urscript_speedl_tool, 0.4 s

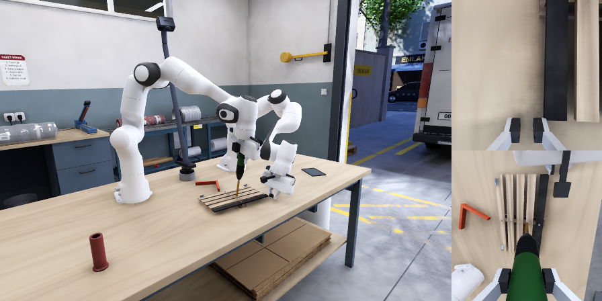R 66 321 1163, -11 98 18, 53 21 -82, 37. L 220 530 1214, -33 92 -21, -54 0 84, 15. Camera 1316, -1 23 97, 100 3 0

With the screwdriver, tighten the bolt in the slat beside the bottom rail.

speedl(in_tool([0.012, -0.070, -0.009, -0.42, -0.01, -0.02]), a=5) # right
rq_move(255) # right
speedl(in_tool([0.000, 0.000, 0.000, 0.00, 0.00, 0.00]), a=5) # left
rq_move(207) # left
